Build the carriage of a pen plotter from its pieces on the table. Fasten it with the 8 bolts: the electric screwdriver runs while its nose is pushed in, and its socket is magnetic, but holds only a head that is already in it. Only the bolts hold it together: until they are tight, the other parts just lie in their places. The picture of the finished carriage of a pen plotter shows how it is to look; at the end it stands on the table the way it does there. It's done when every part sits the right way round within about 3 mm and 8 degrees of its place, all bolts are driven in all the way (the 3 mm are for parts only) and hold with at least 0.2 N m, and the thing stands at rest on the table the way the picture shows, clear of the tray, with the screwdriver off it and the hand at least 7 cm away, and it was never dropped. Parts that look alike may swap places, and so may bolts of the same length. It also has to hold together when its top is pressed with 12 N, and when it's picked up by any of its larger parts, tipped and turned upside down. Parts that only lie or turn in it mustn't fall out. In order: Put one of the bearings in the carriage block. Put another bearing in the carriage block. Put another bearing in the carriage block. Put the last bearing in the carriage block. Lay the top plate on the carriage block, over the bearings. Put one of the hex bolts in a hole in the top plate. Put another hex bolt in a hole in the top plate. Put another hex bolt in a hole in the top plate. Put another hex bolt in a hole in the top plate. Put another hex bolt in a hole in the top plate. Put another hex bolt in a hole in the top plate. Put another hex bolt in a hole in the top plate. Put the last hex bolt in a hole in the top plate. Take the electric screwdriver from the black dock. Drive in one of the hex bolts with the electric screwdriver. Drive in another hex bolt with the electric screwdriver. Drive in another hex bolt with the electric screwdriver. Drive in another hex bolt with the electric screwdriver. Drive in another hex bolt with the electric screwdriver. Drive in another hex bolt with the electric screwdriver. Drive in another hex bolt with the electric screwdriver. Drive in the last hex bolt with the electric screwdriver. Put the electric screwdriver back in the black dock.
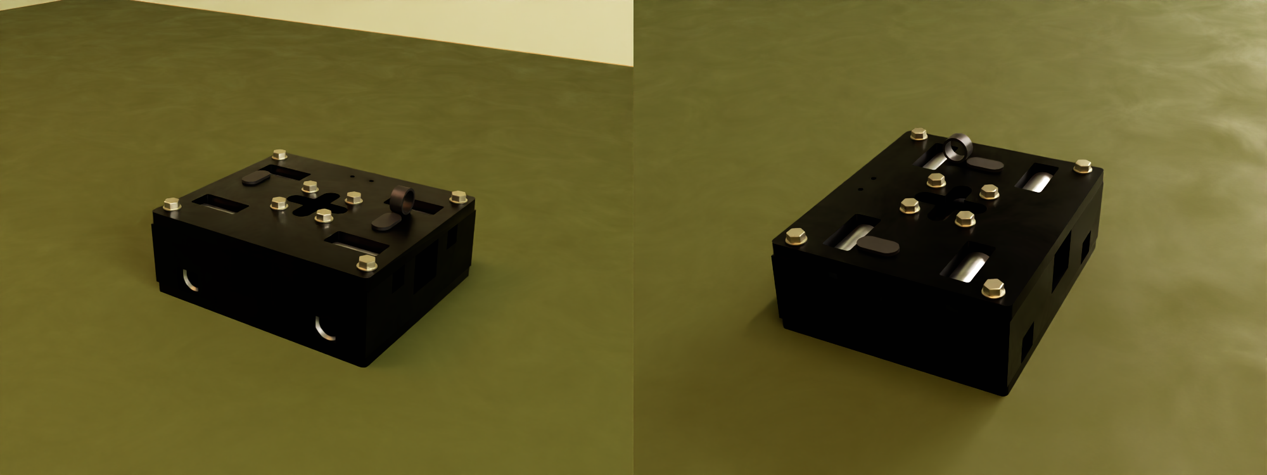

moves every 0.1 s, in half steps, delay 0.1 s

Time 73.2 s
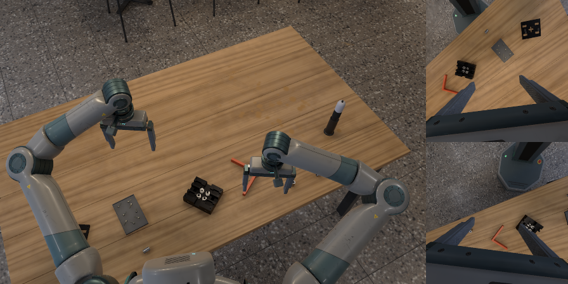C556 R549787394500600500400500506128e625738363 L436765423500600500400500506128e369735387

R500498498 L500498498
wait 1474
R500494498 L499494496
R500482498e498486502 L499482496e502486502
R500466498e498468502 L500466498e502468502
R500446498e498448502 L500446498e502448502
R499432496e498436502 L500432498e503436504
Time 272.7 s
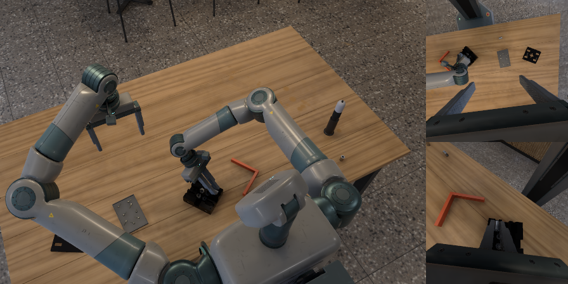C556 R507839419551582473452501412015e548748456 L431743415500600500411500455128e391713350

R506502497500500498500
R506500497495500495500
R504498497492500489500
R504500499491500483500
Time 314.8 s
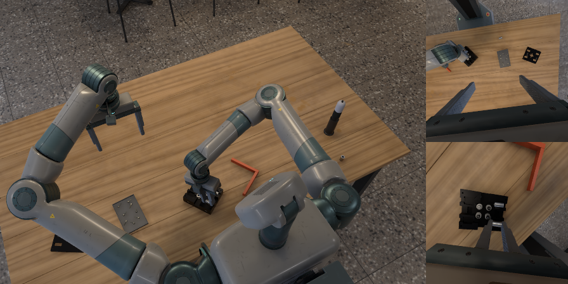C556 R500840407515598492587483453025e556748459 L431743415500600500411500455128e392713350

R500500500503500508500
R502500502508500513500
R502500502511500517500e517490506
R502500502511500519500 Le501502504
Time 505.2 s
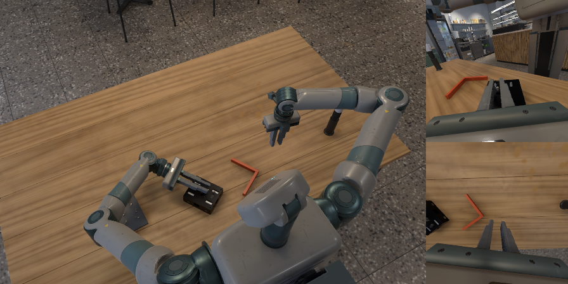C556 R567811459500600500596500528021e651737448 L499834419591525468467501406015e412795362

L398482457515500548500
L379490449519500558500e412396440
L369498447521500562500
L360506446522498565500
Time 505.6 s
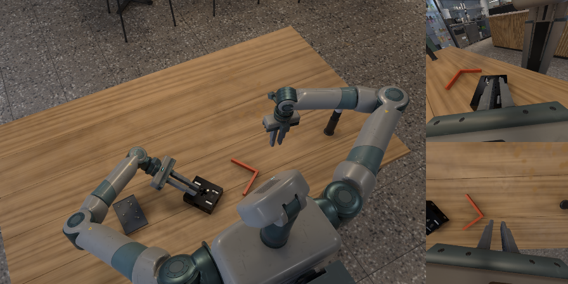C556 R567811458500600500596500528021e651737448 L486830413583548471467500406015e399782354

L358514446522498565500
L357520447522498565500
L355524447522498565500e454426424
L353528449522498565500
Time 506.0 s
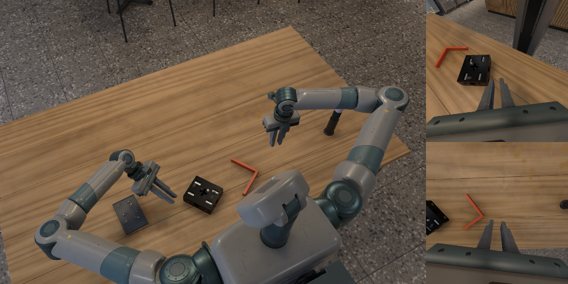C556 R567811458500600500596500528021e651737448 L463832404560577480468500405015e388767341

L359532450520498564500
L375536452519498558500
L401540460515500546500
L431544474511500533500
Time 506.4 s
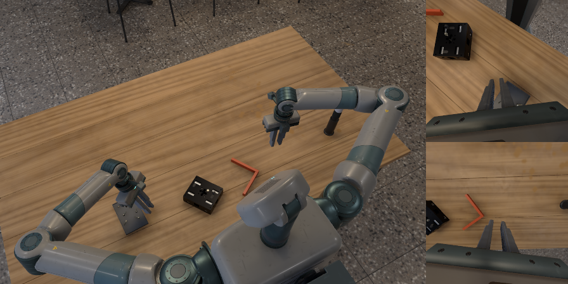C556 R567811458500600500596500528021e651737448 L440837397530595491470500405015e382758328

L461544486505500519500
L483538494
L493526497
L498514498
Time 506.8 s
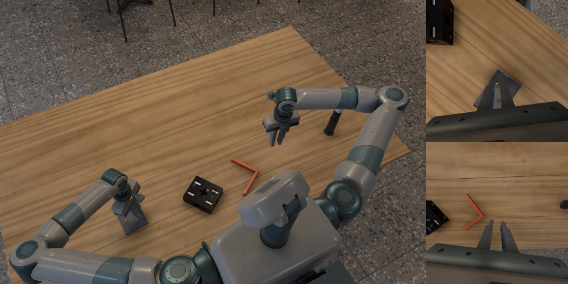C556 R567811458500600500596500528021e651737448 L432844393516599495470500405015e381759324

hold
L502500498
hold
hold
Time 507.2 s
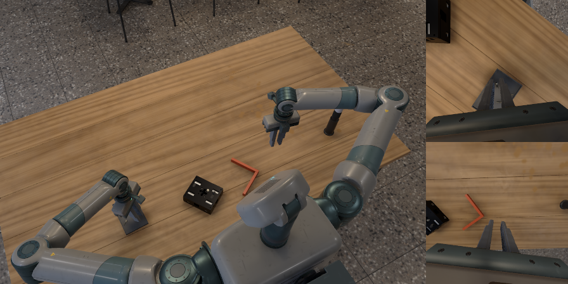C556 R567811458500600500596500528021e651737448 L431846393515599495470500405015e381760324

hold
hold
hold
hold
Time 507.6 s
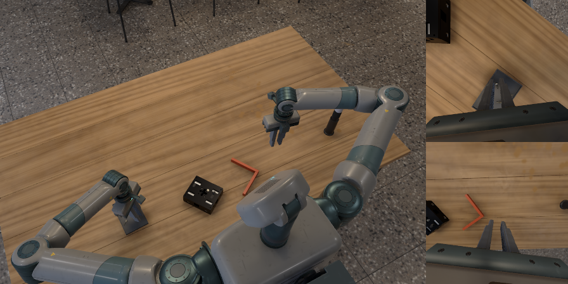C556 R567811458500600500596500528021e651737448 L431846393515599495470500405015e381760324

hold
hold
hold
hold
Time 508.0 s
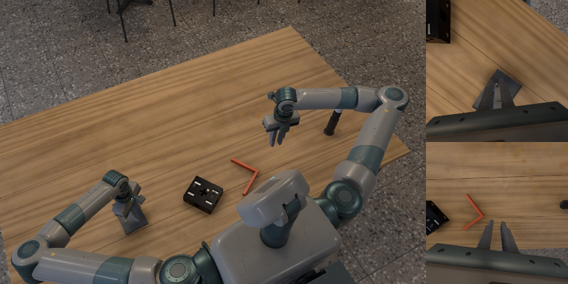C556 R567811458500600500596500528021e651737448 L431846393515599495470500405015e381760324

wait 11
L502502500
L502506500500498500500
L502512500500496500500
L502516500500494502500
L500518500
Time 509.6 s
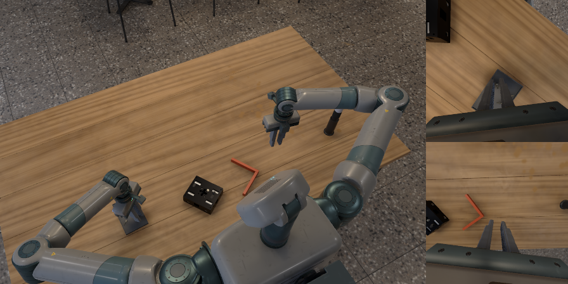C556 R567811458500600500596500528021e651737448 L432848394515599495471500404015e382760324

L500516498
L500510498
hold
hold
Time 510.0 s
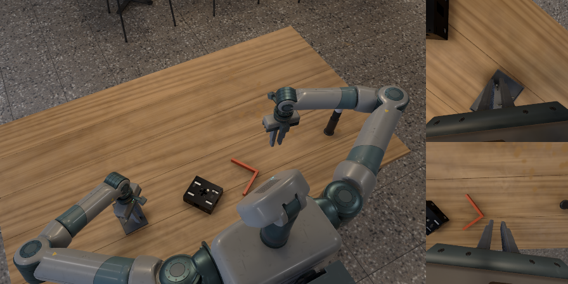C556 R567811458500600500596500528021e651737448 L431850394515599495473499404015e382762325

L502500500502500500485
hold
hold
hold
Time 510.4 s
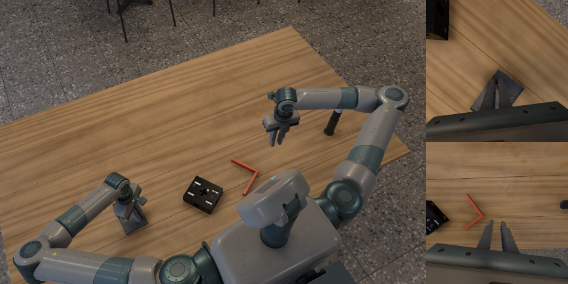C556 R567811458500600500596500528021e651737448 L432850394515599496473500404008e382762325

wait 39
L500496498
L500490498
L502476498500500498500
L504458499e495478505
Re498500502 L515446506497502492500
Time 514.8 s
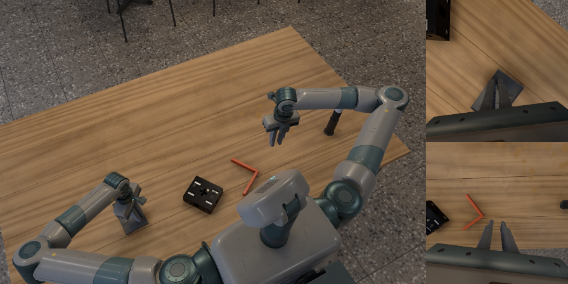C556 R567811458500600500596500528021e651737448 L432848394515599496473500404008e382761324

L532440513493502483500e502478524
L563438527489504469500
L593446539485506456500
L616450547482506444500
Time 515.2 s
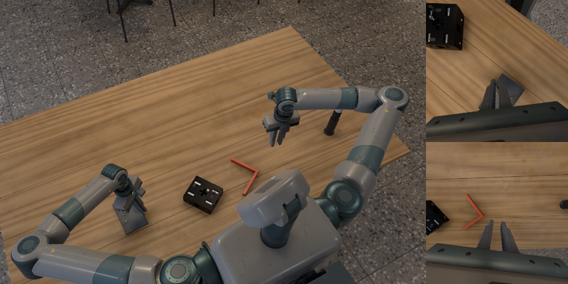C556 R567811458500600500596500528021e651737448 L438839396525596492471499404008e382757327

L629452551481504438500
L633454553478504435500
L632460555480502434500
L632468557478502433500e555572587
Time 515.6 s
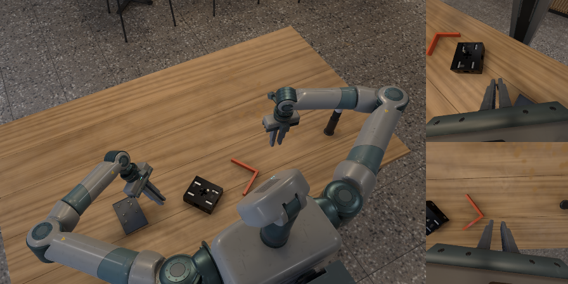C556 R567811458500600500596500528021e651737448 L458832405555581480468498405008e386763339

Re496498503 L630478557478500433500
L630484557478500435500
L626486558478498437500
L613492552482498444500
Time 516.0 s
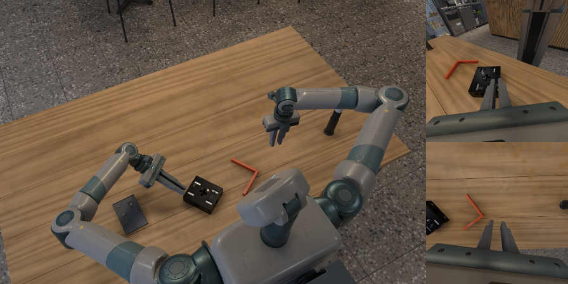C556 R567811459500600500596500528021e651737448 L479828415580553471467498406008e396774353

L593502543483498454500
L567512530487498466500
L541524516
L521524507497498490500
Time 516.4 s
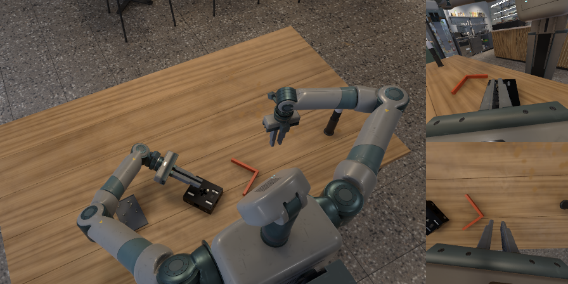C556 R567811459500600500596500528021e651737448 L493829422590528467467498406008e409788363

L508518501
L502512500
L500506498
hold
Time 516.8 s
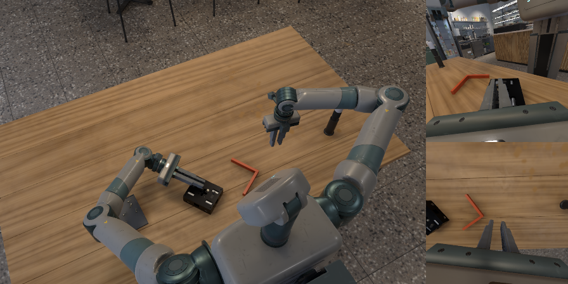C556 R567811458500600500596500528021e651737448 L495832423591525468467498405008e413791364

L500500498
hold
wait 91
L499504496
L499508494
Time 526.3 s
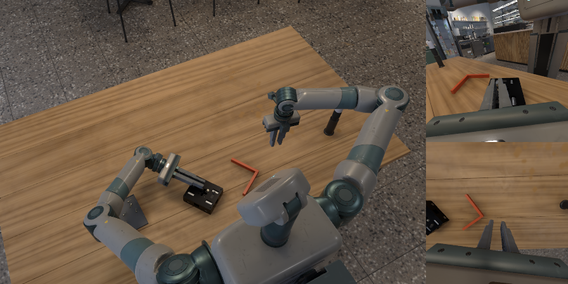C556 R567811458500600500596500528021e651737448 L495833423591525468467498406008e413792365

L499510494
L497508496
L498506498
L498504498
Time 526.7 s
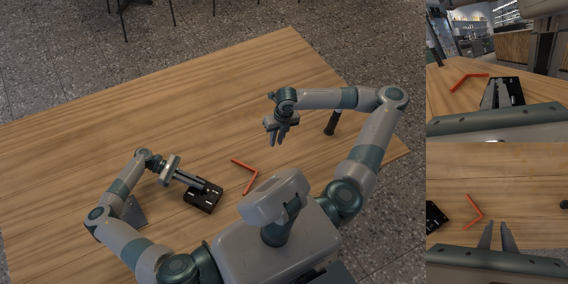C556 R567811458500600500596500528021e651737448 L495834422591525468467498406008e414792364

L500502498500500498500
L500500498499500494500
L500500498496500486500
L498500498493500479500
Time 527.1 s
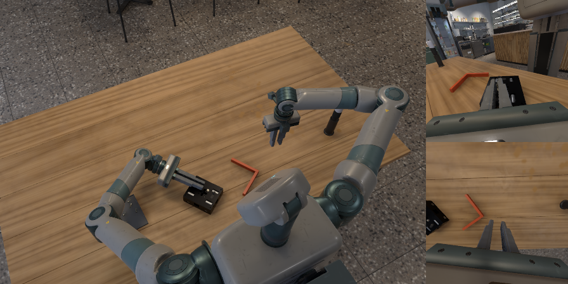C556 R567811458500600500596500528021e651737448 L495835422592524468467498406008e414793365

L498500498492500475500
L496502499492500475500
L496504499493500483500
L498506498
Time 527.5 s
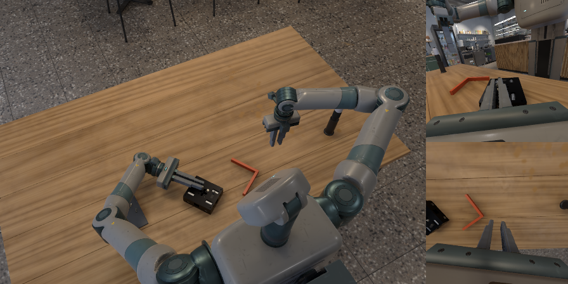C556 R567811458500600500596500528021e651737448 L494835423594510467467498406008e419797366

L500506498
L499502496500500498500
hold
hold
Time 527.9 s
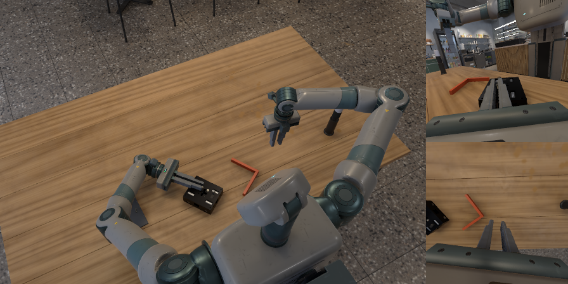C556 R567811458500600500596500528021e651737448 L494836423594507467467498406008e421799366

hold
hold
hold
hold
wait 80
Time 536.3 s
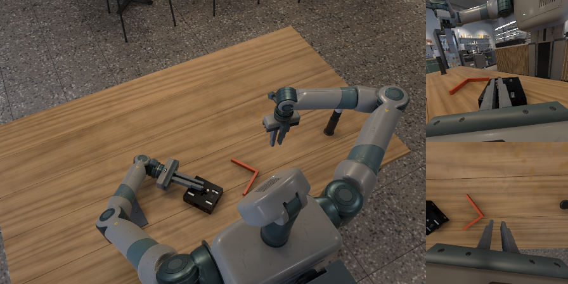C556 R567811458500600500596500528021e651737448 L494836423594507467467498406008e421800366

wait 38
L500498498500500500515
L500498498500500500507
hold
hold
hold
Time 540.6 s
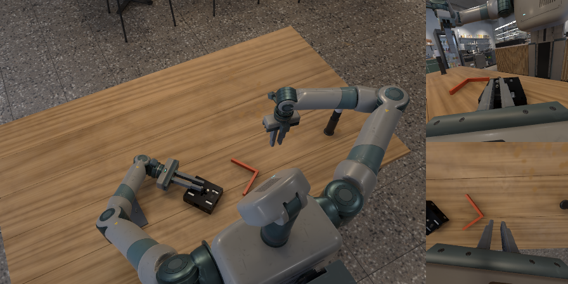C556 R567811458500600500596500528021e651737448 L494836423594507467467498406015e422800366

L499490496
L499480496502500500500
L491466491507500505500
L478460487514502512500
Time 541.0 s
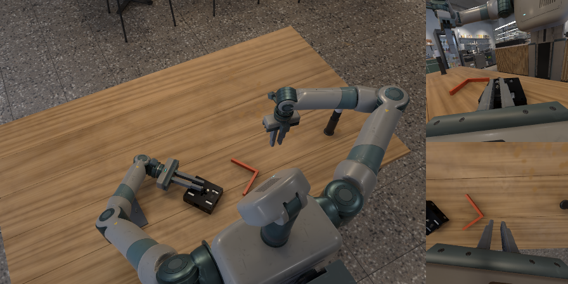C556 R567811458500600500596500528021e651737448 L494835423594507467467498406015e421799366

L457464480528504522500
L437474473539506531500
L420488465548510539500
L410498463555512544500e416420450
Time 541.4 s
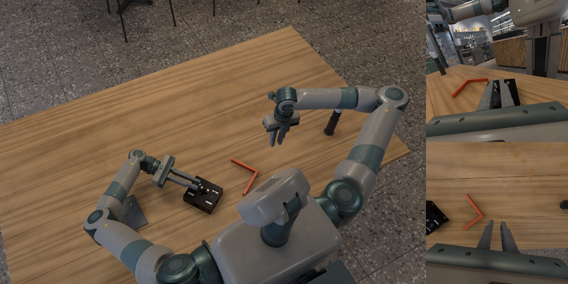C556 R567811458500600500596500528021e651737448 L489830420592520467465506406015e412793362

L403504460556518548500
L399506461556520550500
L399506461554524551500
L397508463552526551500
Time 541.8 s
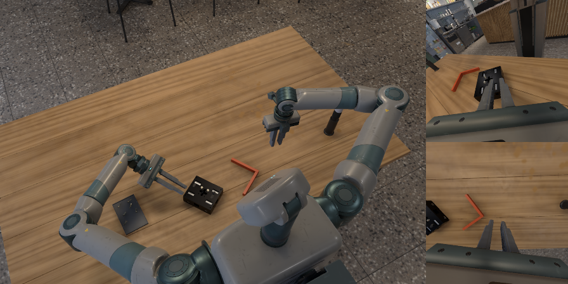C556 R567811458500600500596500528021e651737448 L474830414580552471454523414015e398780353

L397514463550530551500
L396520465546532554500
L395524463543534554500
L393522463541536557500
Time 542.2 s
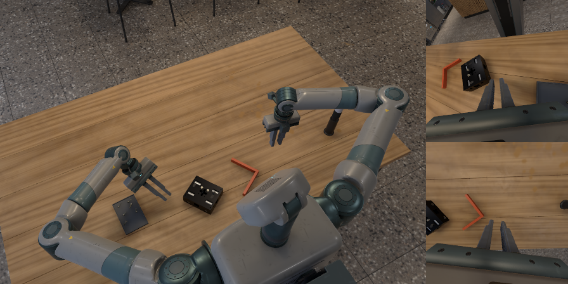C556 R567811458500600500596500528021e651737448 L457833408557580480434529431015e390770343

L391522464537538557500e470456450
L394522465535540557500
L402526470528536554500
L417530474523532547500
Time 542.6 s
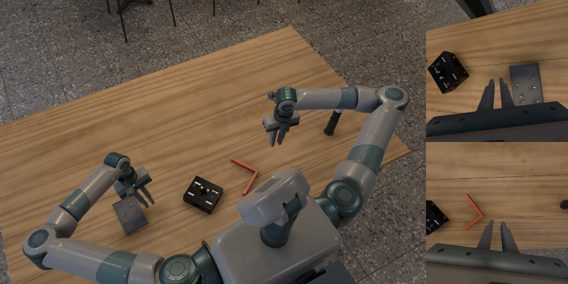C556 R567811458500600500596500528021e651737448 L440837403526596491414518452015e384763334

L440538481516524536500
L461544486510516525500
L481540493
L491532495
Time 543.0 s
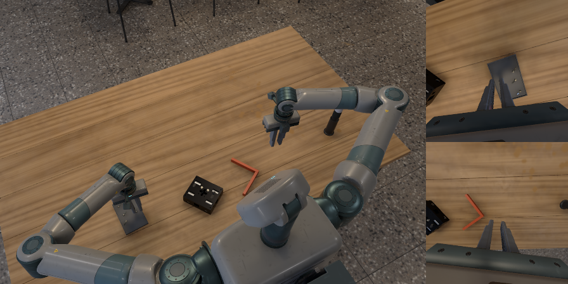C556 R567811458500600500596500528021e651737448 L429843399503600499406502467015e383762328

L496518499
hold
L500502500
hold
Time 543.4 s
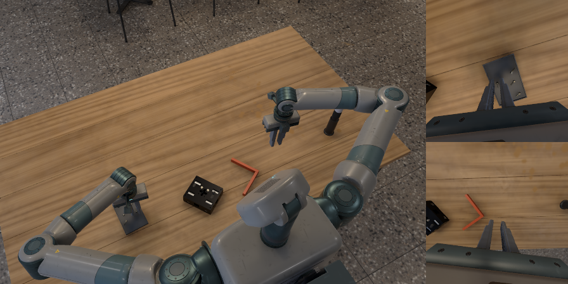C556 R567811458500600500596500528021e651737448 L427847399500600500405500468015e383764328

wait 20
L502500498500502500500
L502506498500506500500
L502512498500510500500
L500514498500510500500
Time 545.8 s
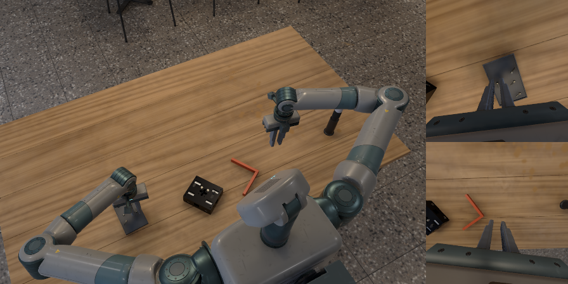C556 R567811458500600500596500528021e651737448 L428848399500600500405500469015e383764328

L500514498
L500508498500504500500
hold
hold
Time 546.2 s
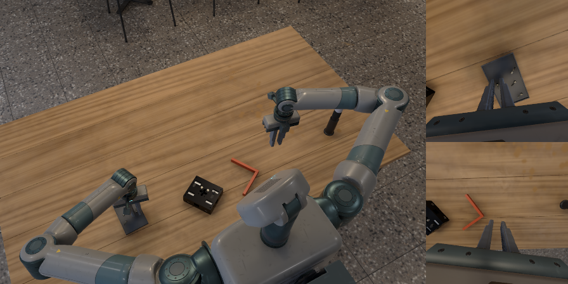C556 R567811458500600500596500528021e651737448 L428850399500600500404500473015e384765329

L502500498500500500495
hold
hold
hold
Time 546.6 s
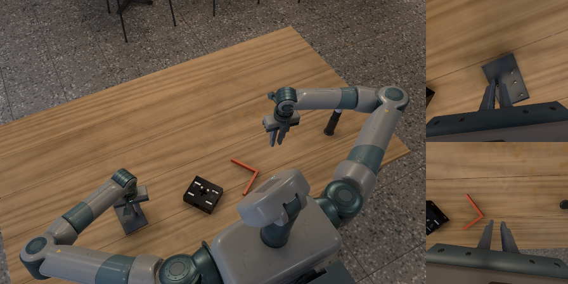C556 R567811458500600500596500528021e651737448 L428850399500600500404500473010e384765329

hold
L500500498
L500502498
hold
L500502500
L502500500502500500490
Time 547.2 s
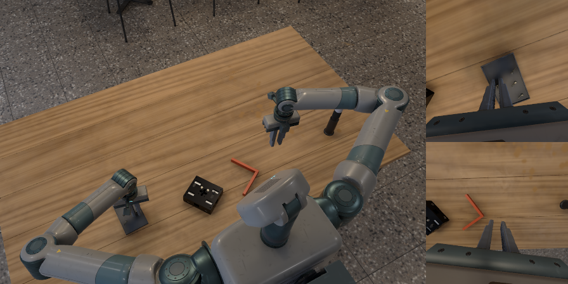C556 R567811458500600500596500528021e651737448 L428851399500600500404500473010e384765329

hold
hold
L500498498500500500500
hold
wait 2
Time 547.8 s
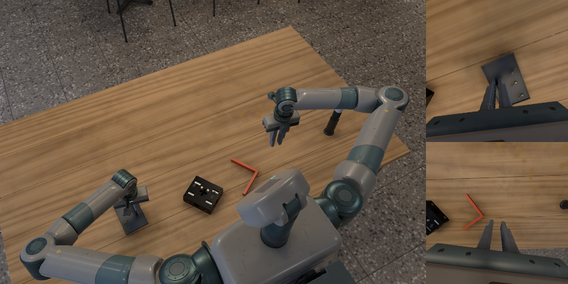C556 R567811458500600500596500528021e651737448 L428851399500600500404500473008e384766328

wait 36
L502496498
L502488498
L502476498
L504460499
L513450504497494494500
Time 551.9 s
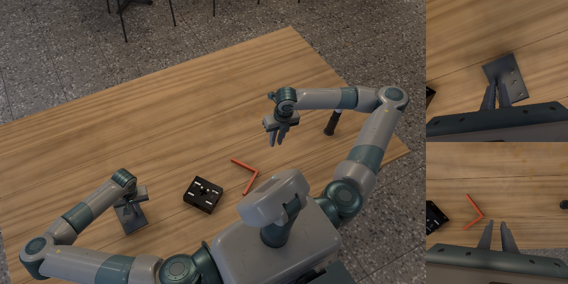C556 R567811458500600500596500528021e651737448 L428849399500600500404500473008e384765328

L528444514494488487500
L551444527488478475500
L575448539482468464500
L593454551475460455500e523504571
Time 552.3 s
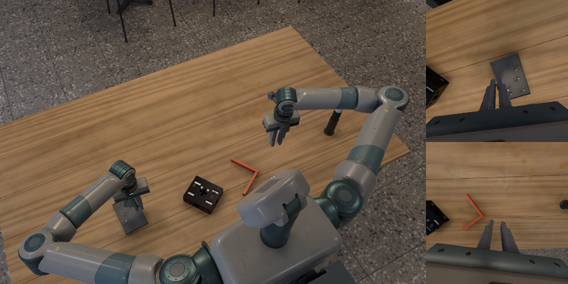C556 R567811458500600500596500528021e651737448 L433840402509600497406507466008e383762331

L604456559470456450500
L609458565466456450500
L612460562462456451500
L616464559460456451500
